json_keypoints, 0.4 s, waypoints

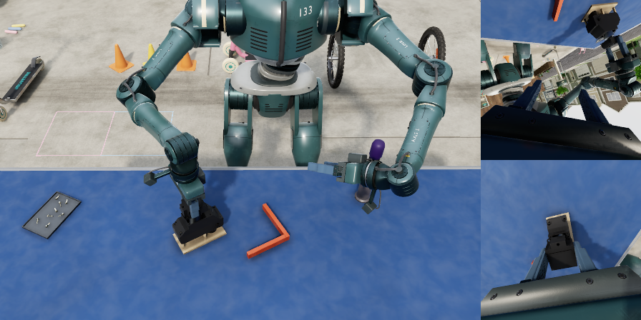R 538 -249 146, 0 0 -100, -87 -50 0, 47. L 477 89 229, -53 -77 -35, 55 -63 55, 73. Base. Camera 1232 -108 1035, -69 -1 -72, 0 100 -1
{"right": {"points": [537.3, -249.3, 265.5, 566.9, -232.5, 145.6, 508.7, -266.1, 145.4]}, "left": {"points": [540.3, 182.0, 270.6, 502.4, 60.1, 254.3, 451.1, 118.2, 203.3]}, "base": [0.0, 0.0, 0.000]}

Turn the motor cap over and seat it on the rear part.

{"right": {"points": [535.3, -246.4, 258.7, 563.8, -232.6, 138.9, 509.9, -263.7, 138.6]}}
